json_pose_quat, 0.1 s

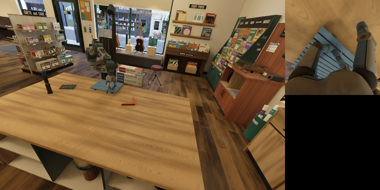R 519 400 53, 0 0 -100, 2 -100 0, 2, tips 0 -10 156, 98 0 156, 0 11 156, -98 0 155. Base. Camera 1580 959 695, -84 -16 -51, -24 96 10
{"arm": {"position": [0.519, 0.400, 0.053], "rotation": [0.001, -1.000, -0.008, 0.001], "gripper": 0.002, "thumb": [0.000, -0.010, 0.156], "index": [0.098, 0.000, 0.156], "middle": [0.000, 0.011, 0.156], "ring": [-0.098, 0.000, 0.155]}, "base": [0.000, 0.000, 0.000]}

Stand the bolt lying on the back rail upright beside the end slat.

{"arm": {"position": [0.524, 0.398, 0.046], "rotation": [0.001, -1.000, -0.007, -0.002], "gripper": 0.000, "thumb": [0.000, -0.007, 0.154], "index": [0.100, 0.000, 0.155], "middle": [0.000, 0.005, 0.153], "ring": [-0.100, 0.000, 0.155]}}
